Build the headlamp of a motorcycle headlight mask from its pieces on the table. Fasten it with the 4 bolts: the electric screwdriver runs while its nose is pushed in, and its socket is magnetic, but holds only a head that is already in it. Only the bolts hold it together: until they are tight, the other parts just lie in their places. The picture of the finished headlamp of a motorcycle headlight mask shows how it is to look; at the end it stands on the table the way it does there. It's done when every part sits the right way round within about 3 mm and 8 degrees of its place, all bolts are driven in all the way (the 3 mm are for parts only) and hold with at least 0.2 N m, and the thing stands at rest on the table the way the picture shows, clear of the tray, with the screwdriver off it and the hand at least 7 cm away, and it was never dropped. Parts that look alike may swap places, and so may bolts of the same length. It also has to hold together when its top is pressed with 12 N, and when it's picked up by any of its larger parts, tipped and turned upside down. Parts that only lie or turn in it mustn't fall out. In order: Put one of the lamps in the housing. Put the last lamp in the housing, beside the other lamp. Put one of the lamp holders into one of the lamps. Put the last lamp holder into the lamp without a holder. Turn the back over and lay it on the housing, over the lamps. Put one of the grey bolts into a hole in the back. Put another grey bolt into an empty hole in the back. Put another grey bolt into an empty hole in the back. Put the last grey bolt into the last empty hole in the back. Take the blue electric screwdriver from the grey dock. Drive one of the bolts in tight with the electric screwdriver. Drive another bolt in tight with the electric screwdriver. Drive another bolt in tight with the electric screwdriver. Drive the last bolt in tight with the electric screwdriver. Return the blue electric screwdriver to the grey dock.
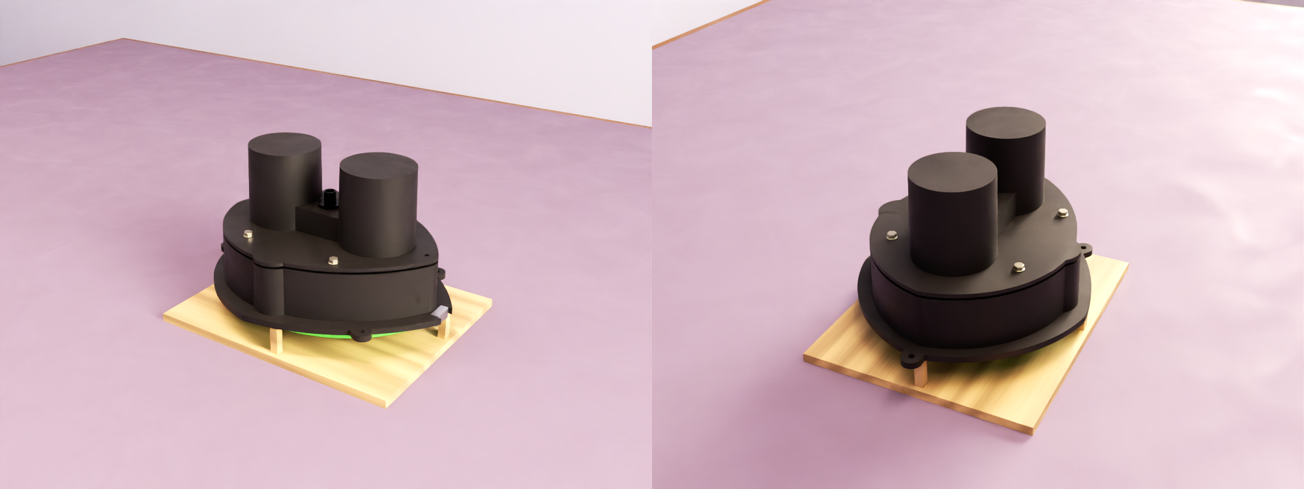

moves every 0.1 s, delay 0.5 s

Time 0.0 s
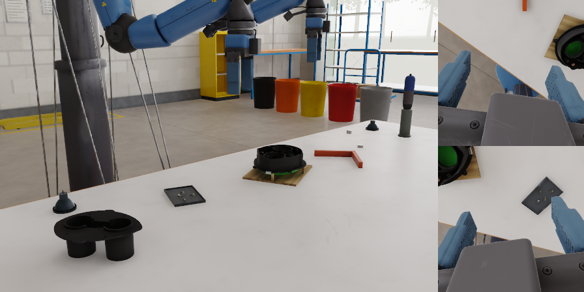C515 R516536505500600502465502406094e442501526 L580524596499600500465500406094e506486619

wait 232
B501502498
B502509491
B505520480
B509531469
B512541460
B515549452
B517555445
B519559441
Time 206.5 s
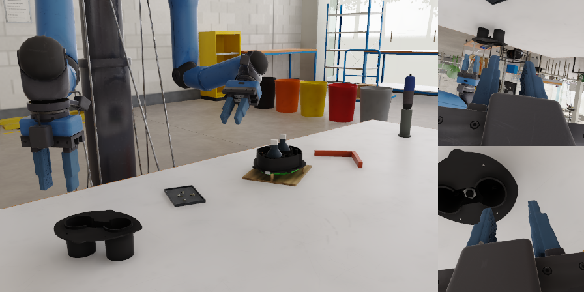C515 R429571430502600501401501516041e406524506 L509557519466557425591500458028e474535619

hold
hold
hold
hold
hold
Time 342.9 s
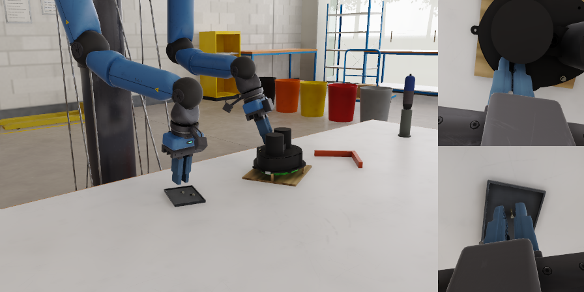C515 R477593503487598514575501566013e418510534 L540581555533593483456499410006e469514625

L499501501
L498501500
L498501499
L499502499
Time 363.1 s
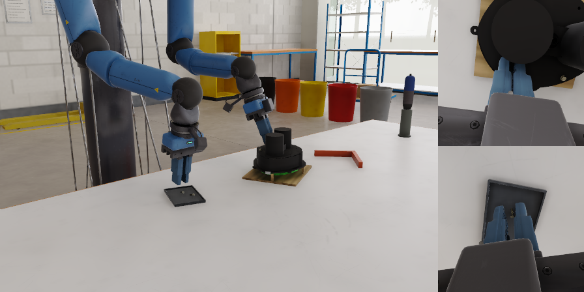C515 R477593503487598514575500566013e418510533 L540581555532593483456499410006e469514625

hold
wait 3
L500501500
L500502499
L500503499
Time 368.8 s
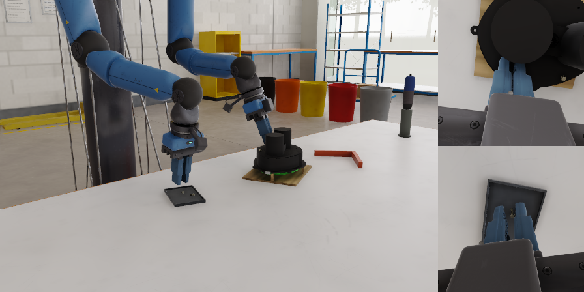C515 R477593503487598514575501566013e418510533 L540581555533593483456499410006e469514625

hold
hold
hold
hold
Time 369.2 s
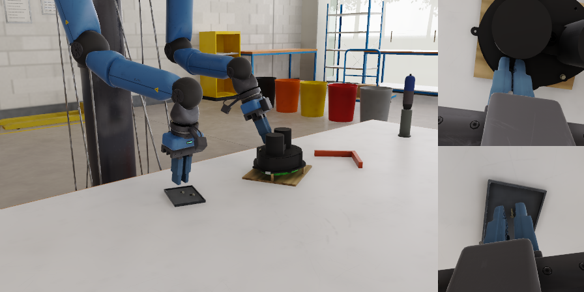C515 R477593503487598514575500566013e418510533 L540581555537591480456499410006e468514627

hold
hold
hold
hold
hold
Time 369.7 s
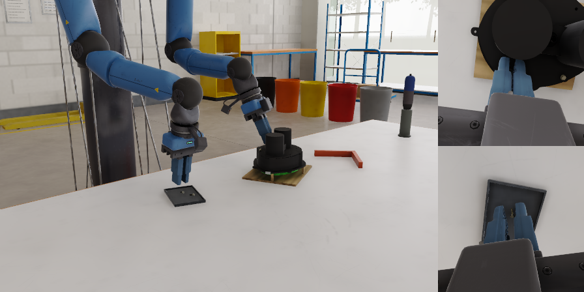C515 R477593503487598514575501566013e418510533 L540581555537591481456499410006e467514627

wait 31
L501500500
L501500499
L501500499
hold
hold
hold
hold
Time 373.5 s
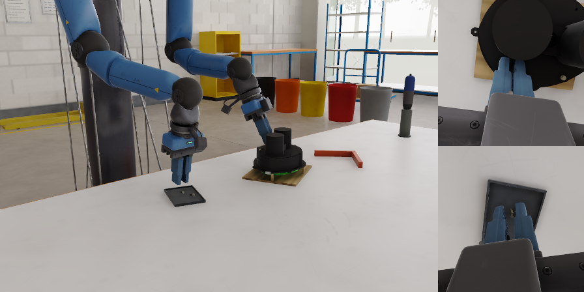C515 R477593503487598514575500566013e418510533 L540581555537591480456499410006e468514627

hold
hold
L500501500
hold
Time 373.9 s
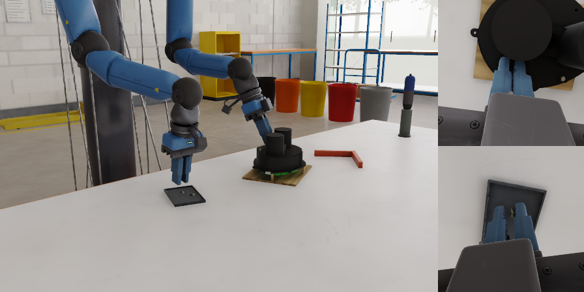C515 R477593503487598514575500566013e418510533 L541581555537591481456499410006e468514627

hold
hold
L500500501
hold
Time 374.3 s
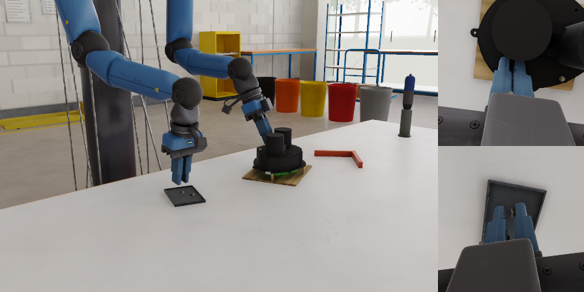C515 R477593503487598514575500566013e418510533 L541581555537591481456499410006e468514627

L499500500
L499501500
L499501500
L500500499
L500500499
hold
L501501500
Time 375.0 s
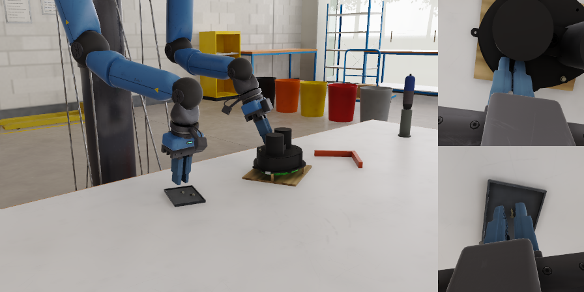C515 R477593503487598514575500566013e418510533 L541581555537591480456499410006e468514627

hold
L500500501
hold
L499501501
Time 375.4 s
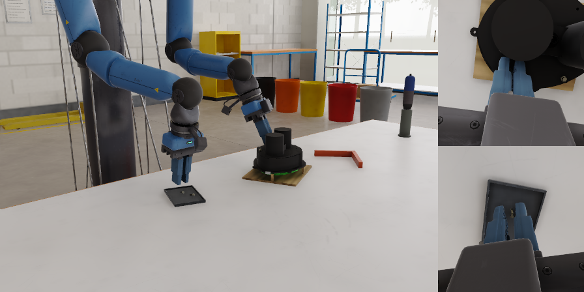C515 R477593503487598514575501566013e418510534 L540582555537591481456499410006e468514627

L499501500
L499500499
hold
L500500500
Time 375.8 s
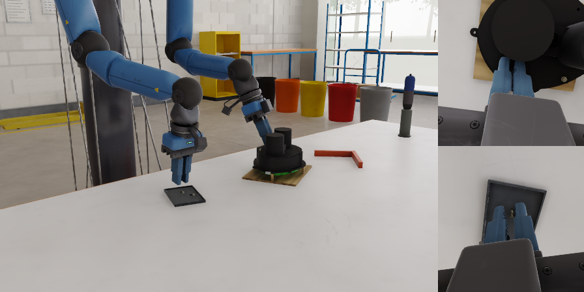C515 R477593503487598514575500566013e418510533 L541582555537591481456499410006e468514627

hold
hold
hold
hold
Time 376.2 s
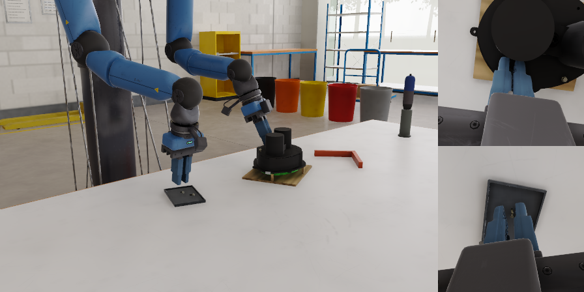C515 R477593503487598514575501566013e418510533 L540582555537591481456499410006e468514627

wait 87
R500501500500501500500
R499504500500502500500
R499507501500503500500
R499509502500505500500
R499509502500505500500
R499508501
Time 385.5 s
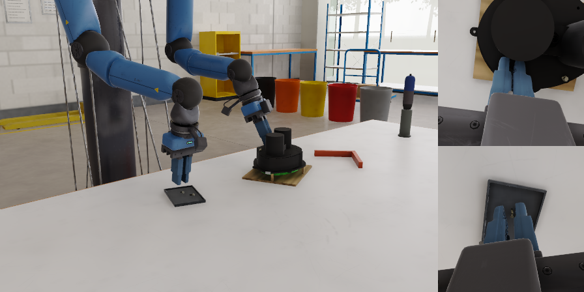C515 R477593503487598514575500566013e418510533 L540582555537591481456499410006e468514627

R499506500
R499505501
R500505501
R500504501
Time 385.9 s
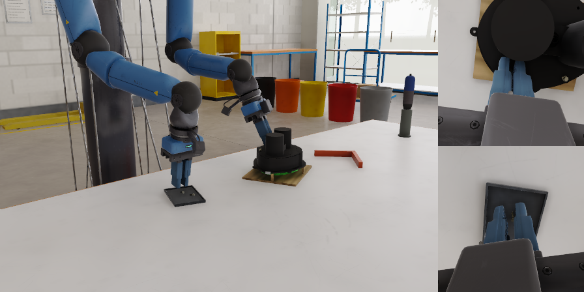C515 R477596503488598515578501562013e418510533 L540582555537591481456499410006e468514627

hold
hold
R500503501500500500487
hold
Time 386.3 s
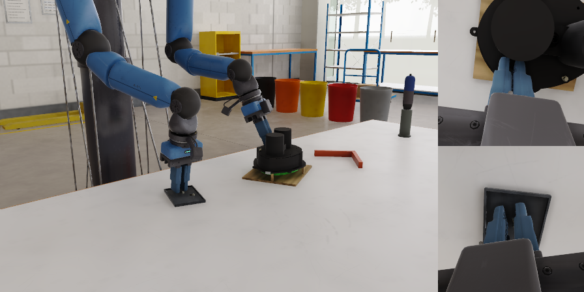C515 R476599504488598515580501560013e419510533 L540582555537591481456499410006e468514627

hold
hold
hold
hold
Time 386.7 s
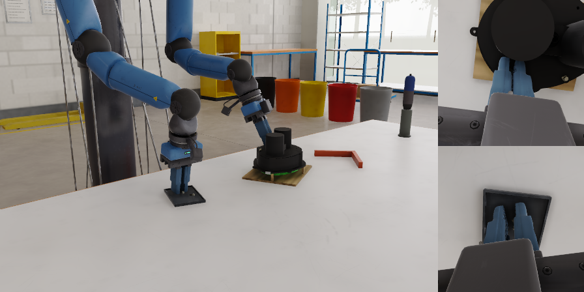C515 R476599504488598515580501560013e419510533 L540582555537591480456499410006e468514627

hold
hold
hold
hold
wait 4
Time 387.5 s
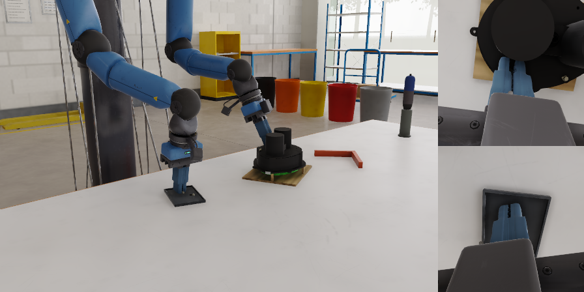C515 R476599504488598514580501560002e419510533 L540582555537591480456499410006e468514627

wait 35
L501501500500500500514
L501501500500500500505
hold
hold
R499501501
R500496501
R502489501501501500500
R509483503500507499500 L500500500
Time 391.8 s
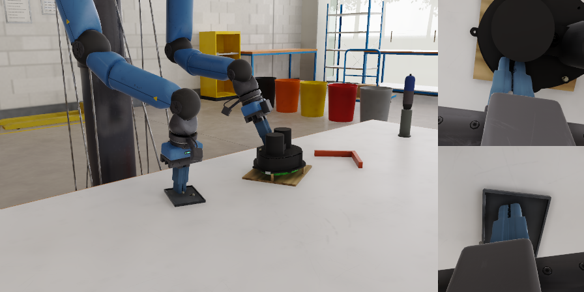C515 R476599504488598514580501560002e419510533 L540582555537591480456499410006e468514627

R514481506499514498500
R515485506499524497500
R513490505500531497500
R512492504502534498500
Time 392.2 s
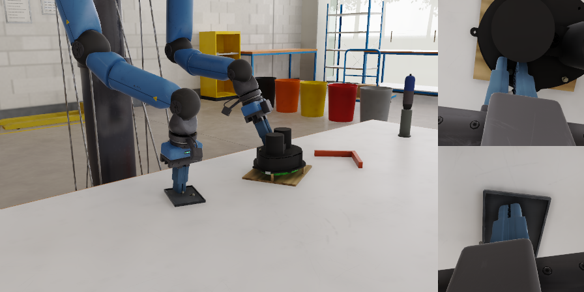C515 R476599504488598514580501560002e418510533 L541582555537591480456499410011e468514627

R511493504503535499500
R510494504504535499500
R509495504505534500500
R510494503506534501500
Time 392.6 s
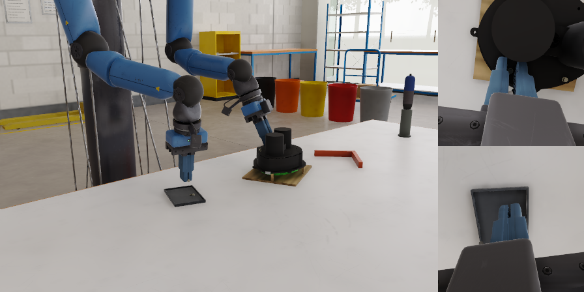C515 R481592506494599515591499542002e417511535 L541582555537591480456499410011e468514627

R510495503507534501500
R509495504508534501500
R508495504508534502500
R509495503509534503500
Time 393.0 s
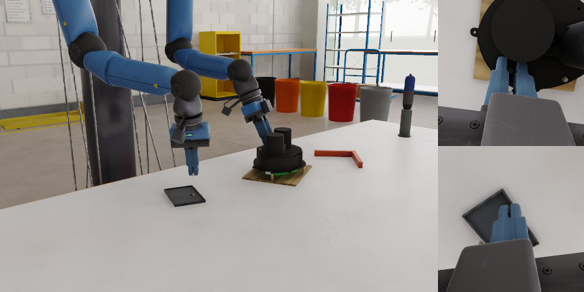C515 R486588508505598519599497490002e415511536 L541582555537591480456499410011e468514627

R509496503510533503500
R508495503510533504500
R507495503510533504500 L499499500
R508495503511532504500 L498496501
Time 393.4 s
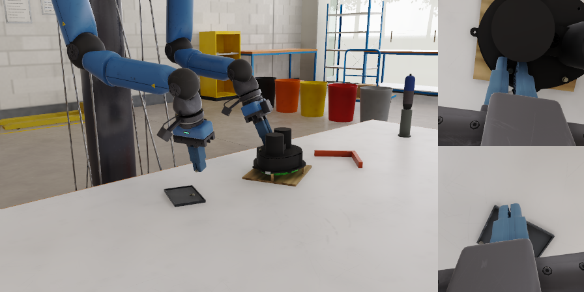C515 R490586510514596525581503442002e414512536 L541582555537591480456499410011e468514627

R508496503512532505500 L496491502500500500505
R508495504513532506500 L494484503
R508495504514531505500 L493479504499503500500
R508496503514531506500 L494478501497513500500
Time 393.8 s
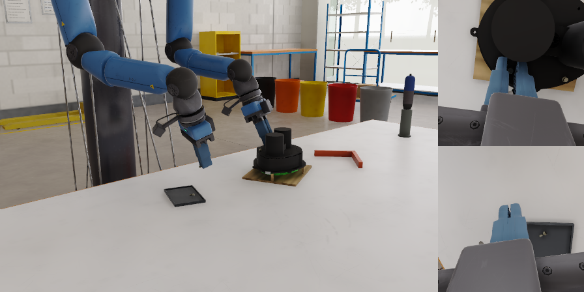C515 R494584511522593529541518411002e414512535 L541582555537591480456499410011e468514627

R507496503514531507500 L497479497496523499497
R507495503515531507500 L498482493495528499500
R507495503515531507500 L497486490494529499500
R508495503516530507500 L496489486493530499500
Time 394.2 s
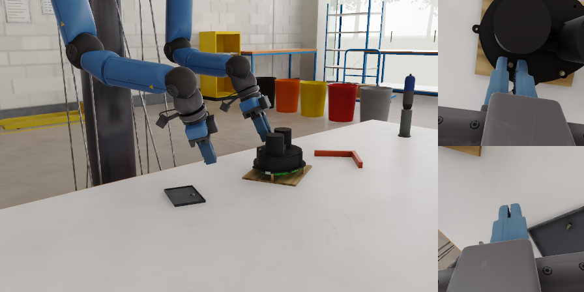C515 R498582512529590532493536407002e414512535 L539578556537591480456499410011e466513629

R508495503517530507500 L495492484493532499500
R508495503517529508500 L494494484493534499500
R508494503517528508500 L493496484493535499500
R509494504518528509500 L492497485493535499500
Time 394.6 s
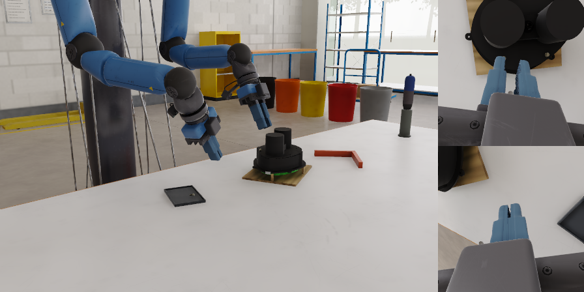C515 R501580514536586536448551431002e414512535 L537569555529589465431494428015e462513631

R509494504519528509500 L492498485493535498500
R510494505519528509500 L492498485492536499500
R510494504519528510500 L493498486493536499500
R510494504520527510500 L493499485493535499500
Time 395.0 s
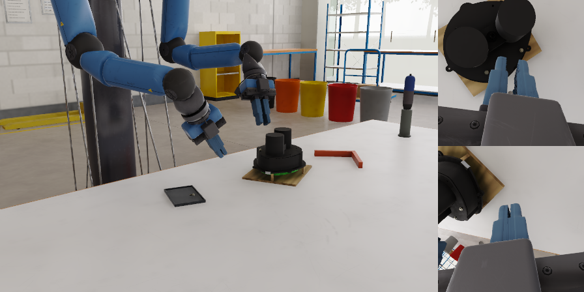C515 R504578515543582539419554475002e414512535 L535565549509584447405490469013e463513625

R510493505520525510500 L492499484493534499500
R510493504519523510500 L491499481494531499500
R510493503517520508500 L489500478495525499500
R508495503512514506500 L486503478497514499500
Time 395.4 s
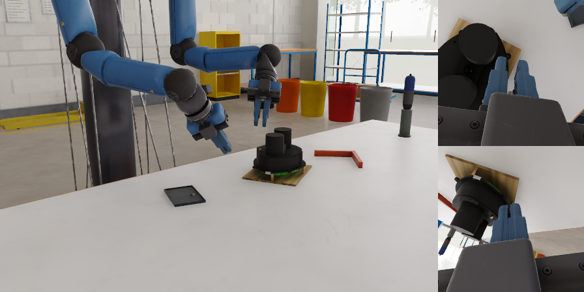C515 R509575517549577541413541526002e415511534 L531565542479578441403491523013e475515617

R506496503507508504500 L485505480
R502497502503504501500 L488504485500500500500
R500499501501501500500 L491502491
L493502494
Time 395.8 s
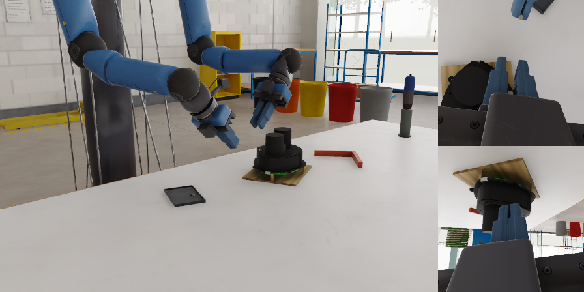C515 R513572519553573544426513566002e416511534 L528564534452573451427498569013e490513607

L495502494
hold
hold
hold
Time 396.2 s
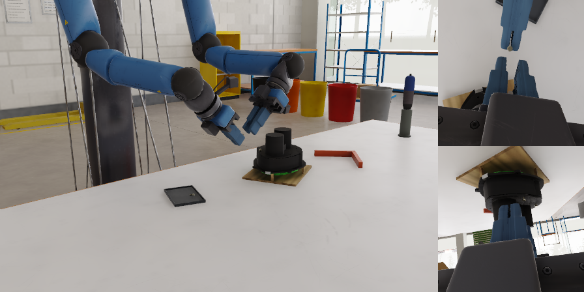C515 R516571520555570545437500577002e417510533 L522566525446572456437500577013e493512602

hold
hold
hold
hold
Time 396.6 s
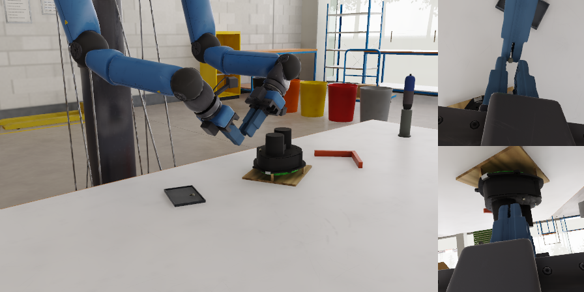C515 R516571520555570545436499577002e417510533 L520567523446572456436500577013e493512602

hold
hold
hold
hold
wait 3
